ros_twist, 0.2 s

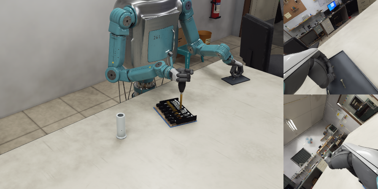R 550 -178 210, 86 50 8, 49 -87 4, 0, tips 36 63 103, 19 34 72, 6 33 71. L 459 363 -4, 18 0 -98, -16 -99 -3, 0, tips 19 -40 103, 19 -53 105, 7 -43 68. Base. Camera 1350 -1232 823, -65 58 -48, 67 75 0

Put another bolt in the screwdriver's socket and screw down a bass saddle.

right_twist: {linear: {x: 0.000, y: 0.000, z: 0.000}, angular: {x: 0.00, y: 0.00, z: 0.00}}
right_gripper: {position: 0.000}
right_thumb: {thumb_x: 0.000, thumb_y: 0.000, thumb_z: 0.000}
right_index: {index_x: 0.000, index_y: 0.000, index_z: 0.000}
right_middle: {middle_x: 0.000, middle_y: 0.000, middle_z: 0.000}
left_twist: {linear: {x: 0.001, y: -0.001, z: 0.016}, angular: {x: 0.00, y: 0.00, z: 0.00}}
left_gripper: {position: 0.000}
left_thumb: {thumb_x: 0.000, thumb_y: 0.000, thumb_z: 0.000}
left_index: {index_x: 0.000, index_y: 0.000, index_z: 0.000}
left_middle: {middle_x: 0.000, middle_y: 0.000, middle_z: -0.005}
cmd_vel: {linear: {x: 0.000, y: 0.000}, angular: {z: 0.00}}
